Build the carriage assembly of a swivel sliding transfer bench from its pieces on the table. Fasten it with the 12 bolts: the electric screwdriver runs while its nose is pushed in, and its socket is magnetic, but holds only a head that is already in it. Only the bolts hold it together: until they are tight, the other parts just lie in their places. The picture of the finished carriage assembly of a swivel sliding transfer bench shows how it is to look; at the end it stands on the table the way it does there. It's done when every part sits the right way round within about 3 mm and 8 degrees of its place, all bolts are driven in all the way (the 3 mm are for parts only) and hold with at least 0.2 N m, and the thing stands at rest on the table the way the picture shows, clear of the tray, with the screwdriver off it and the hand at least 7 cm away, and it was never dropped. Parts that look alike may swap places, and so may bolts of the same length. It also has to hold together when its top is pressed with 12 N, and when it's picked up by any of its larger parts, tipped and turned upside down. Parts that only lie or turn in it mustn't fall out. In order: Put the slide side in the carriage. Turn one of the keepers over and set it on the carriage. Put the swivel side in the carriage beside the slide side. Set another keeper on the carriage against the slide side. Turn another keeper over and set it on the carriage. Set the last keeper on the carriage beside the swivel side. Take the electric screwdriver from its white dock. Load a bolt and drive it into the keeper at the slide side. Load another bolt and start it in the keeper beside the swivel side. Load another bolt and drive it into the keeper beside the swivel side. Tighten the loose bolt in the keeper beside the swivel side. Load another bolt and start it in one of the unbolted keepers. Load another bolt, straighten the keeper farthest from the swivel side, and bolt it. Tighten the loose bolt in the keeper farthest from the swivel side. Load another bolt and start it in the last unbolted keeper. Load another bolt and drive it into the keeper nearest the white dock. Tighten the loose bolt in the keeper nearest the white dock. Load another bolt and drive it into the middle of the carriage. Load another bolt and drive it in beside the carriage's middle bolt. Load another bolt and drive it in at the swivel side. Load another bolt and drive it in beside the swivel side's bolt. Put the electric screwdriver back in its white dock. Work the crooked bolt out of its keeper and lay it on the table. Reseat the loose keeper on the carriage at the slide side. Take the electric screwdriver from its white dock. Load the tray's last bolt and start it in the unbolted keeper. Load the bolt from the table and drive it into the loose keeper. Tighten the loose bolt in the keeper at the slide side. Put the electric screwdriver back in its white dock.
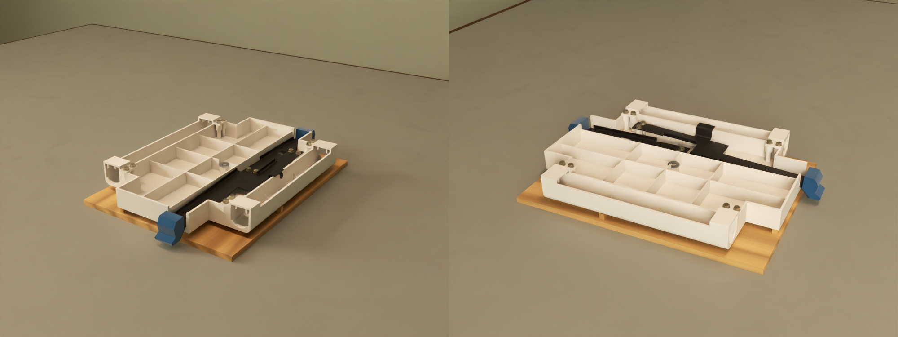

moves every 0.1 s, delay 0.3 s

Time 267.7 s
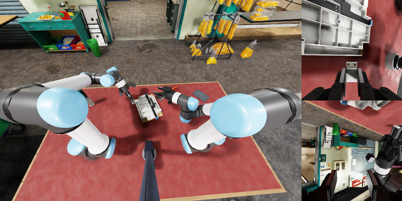C557 R513651373429530564434503425050 L464681363542582461538445426017

L516504481513504512500
L516504481513505512500
L516504481513505511500
L518506480513504511500
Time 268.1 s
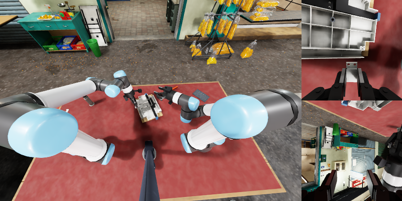C557 R513652373429531564434503425050 L471684355524594476541467415017

L517510481512504510500
L513518485510504509500
L506525492506502505500
L502527497
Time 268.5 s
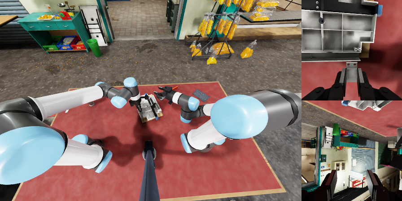C557 R513652373429531564434503425050 L479686346507600494539491408017

L501521500
L500514500500500500500
hold
hold
